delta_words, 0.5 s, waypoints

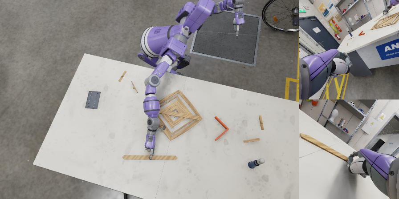R -50 1698 340, -8 93 -36, -20 -37 -91, 0, tips 33 78 94, 29 110 121, 6 41 64, -10 38 59. L 636 1526 1264, 4 98 -21, -16 21 96, 0, tips 32 -78 95, 29 -110 122, 6 -40 64, -10 -38 59. Base. Camera 1689, -3 92 40, 100 3 0

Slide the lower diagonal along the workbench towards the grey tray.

R right 0t500500500i500499500m500500501r500500501 L right 0t500500501i500501500m500500500r500500500 B466517500
